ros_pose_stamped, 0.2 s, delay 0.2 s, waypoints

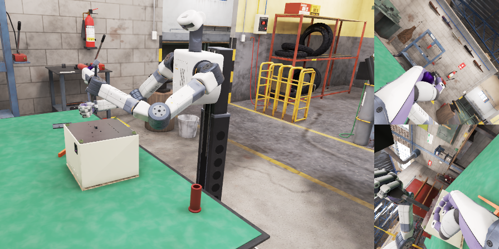R 580 -77 216, -38 90 22, 92 39 0, 0, tips 17 40 105, 19 52 108, 7 43 68, -10 41 61, -21 40 55. L 542 -131 400, -64 -76 8, -77 63 -11, 0, tips 35 -63 103, 20 -37 69, 5 -36 69, -10 -32 65, -22 -30 62. Base. Camera 834 1456 655, -44 -84 -32, -89 45 5
right_pose: {position: {x: 0.5798, y: -0.0774, z: 0.2156}, orientation: {x: -0.344, y: -0.522, z: -0.431, w: 0.650}}
right_gripper: {position: 0.0000}
right_thumb: {thumb_x: 0.0175, thumb_y: 0.0398, thumb_z: 0.1054}
right_index: {index_x: 0.0191, index_y: 0.0518, index_z: 0.1080}
right_middle: {middle_x: 0.0065, middle_y: 0.0434, middle_z: 0.0684}
right_ring: {ring_x: -0.0095, ring_y: 0.0412, ring_z: 0.0610}
right_little: {little_x: -0.0214, little_y: 0.0400, little_z: 0.0549}
left_pose: {position: {x: 0.5419, y: -0.1315, z: 0.3996}, orientation: {x: 0.251, y: -0.628, z: 0.346, w: 0.650}}
left_gripper: {position: 0.0000}
left_thumb: {thumb_x: 0.0355, thumb_y: -0.0633, thumb_z: 0.1029}
left_index: {index_x: 0.0197, index_y: -0.0366, index_z: 0.0689}
left_middle: {middle_x: 0.0054, middle_y: -0.0357, middle_z: 0.0688}
left_ring: {ring_x: -0.0096, ring_y: -0.0317, ring_z: 0.0646}
left_little: {little_x: -0.0217, little_y: -0.0301, little_z: 0.0624}
base: {forward: 0.0000, left: 0.0000, turn_left: 0.000}

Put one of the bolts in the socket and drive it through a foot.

right_pose: {position: {x: 0.5800, y: -0.0775, z: 0.2185}, orientation: {x: -0.349, y: -0.499, z: -0.428, w: 0.668}}
right_thumb: {thumb_x: 0.0176, thumb_y: 0.0409, thumb_z: 0.1050}
right_index: {index_x: 0.0189, index_y: 0.0502, index_z: 0.1068}
right_middle: {middle_x: 0.0065, middle_y: 0.0434, middle_z: 0.0697}
right_ring: {ring_x: -0.0096, ring_y: 0.0403, ring_z: 0.0618}
right_little: {little_x: -0.0210, little_y: 0.0402, little_z: 0.0554}
left_pose: {position: {x: 0.5416, y: -0.1315, z: 0.4001}, orientation: {x: 0.252, y: -0.630, z: 0.346, w: 0.648}}
left_thumb: {thumb_x: 0.0339, thumb_y: -0.0652, thumb_z: 0.1020}
left_index: {index_x: 0.0214, index_y: -0.0447, index_z: 0.0590}
left_middle: {middle_x: 0.0055, middle_y: -0.0456, middle_z: 0.0569}
left_ring: {ring_x: -0.0098, ring_y: -0.0429, ring_z: 0.0507}
left_little: {little_x: -0.0223, little_y: -0.0402, little_z: 0.0455}
base: {forward: -0.0001, left: -0.0003, turn_left: 0.000}
